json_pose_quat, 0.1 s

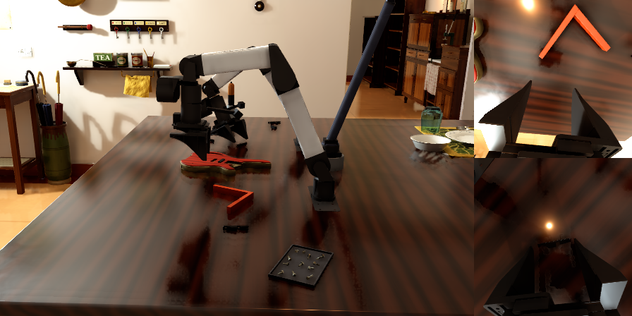R 321 -276 790, -38 31 -87, 62 78 1, 75. L 400 297 889, 3 2 -100, 1 100 2, 75. Camera 263 1599 1262, 4 -96 -28, -100 -4 1
{"right": {"position": [0.321, -0.276, 0.790], "rotation": [0.237, -0.317, -0.914, -0.087], "gripper": 0.075}, "left": {"position": [0.400, 0.297, 0.889], "rotation": [0.014, 0.006, 1.000, 0.010], "gripper": 0.075}}

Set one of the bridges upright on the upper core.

{"right": {"position": [0.320, -0.275, 0.786], "rotation": [0.238, -0.319, -0.913, -0.087]}}
